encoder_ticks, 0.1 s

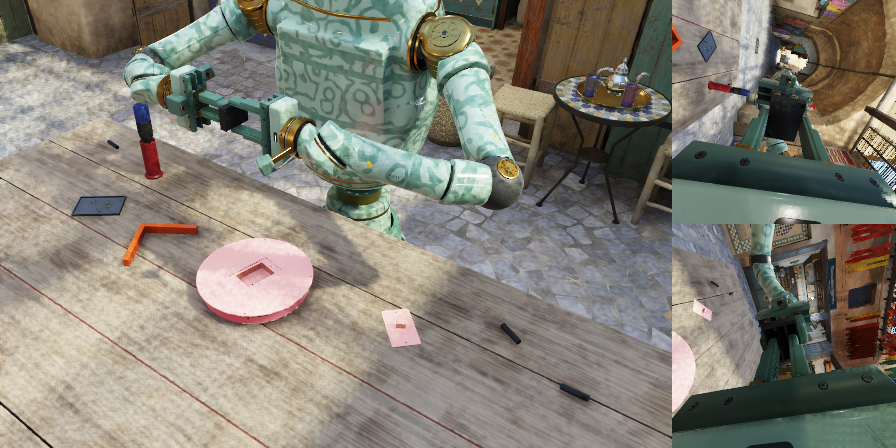R joints 60 45 -54 115 143 -41 40, 440 -12 362, 1 100 0, -1 0 100, 15. L joints 60 45 -55 115 144 -40 39, 439 11 362, 1 -100 0, -1 0 100, 42. Torso joints 308. Base. Camera 1132 703 836, -66 -45 -60, -57 82 1
2729,2556,1433,3354,3680,1586,2500,15,2735,2559,1422,3354,3691,1596,2490,42,308,0,0,2048

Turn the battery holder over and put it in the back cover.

2729,2555,1433,3354,3680,1587,2500,7,2735,2558,1423,3353,3692,1594,2489,62,308,0,0,2048
